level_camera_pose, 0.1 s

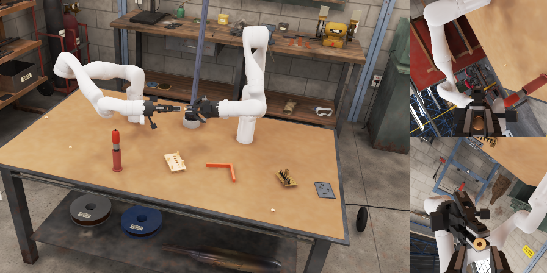R -75 803 1541, 99 0 11, -10 50 86, 26. L -5 803 1545, -91 25 33, 6 87 -50, 12. Camera 1125, 4 52 85, 100 -8 0
R481701635599500511490550586026 L499701636409525533506587450012

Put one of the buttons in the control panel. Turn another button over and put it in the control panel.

R484701636599500511490550586026 L499701636409525533506587450007
